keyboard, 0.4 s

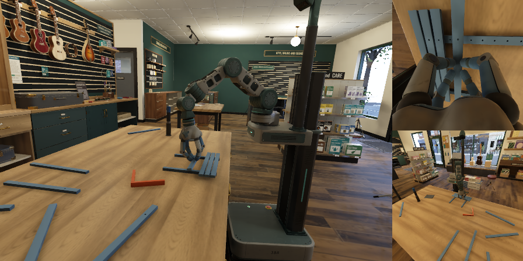R 3 340 957, 19 98 -5, -55 15 82, 22, tips 0 -20 156, 21 0 155, 0 21 156, -20 0 156. Base. Camera 398, 1 21 98, 100 -4 0

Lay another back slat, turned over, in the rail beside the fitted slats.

> d18 f9 w2 q1 x15
